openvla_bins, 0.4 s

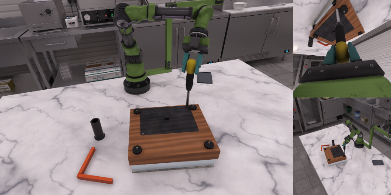R 169 -106 670, -21 98 5, 89 22 -39, 39. Camera 592, -5 -81 -58

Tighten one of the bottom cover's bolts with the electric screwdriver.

127 131 129 128 128 128 78
